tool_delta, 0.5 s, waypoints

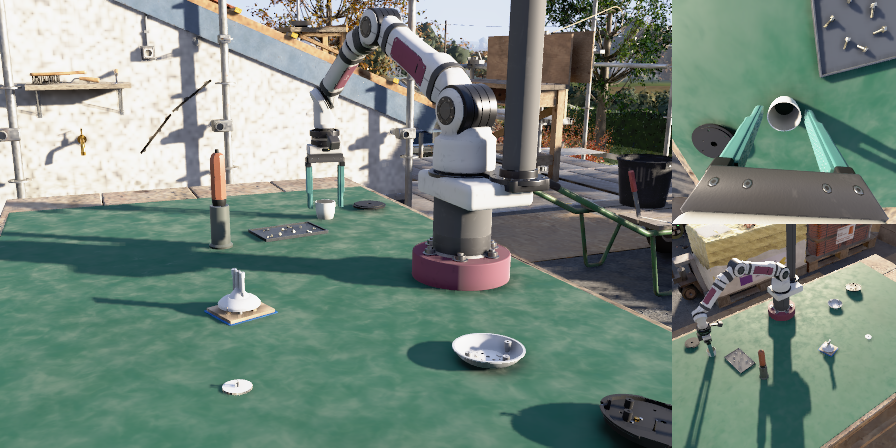R -27 354 1635, 0 100 0, -98 0 -17, 60. Camera 391, 0 24 97, 100 1 0

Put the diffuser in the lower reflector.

R502501495500500499476
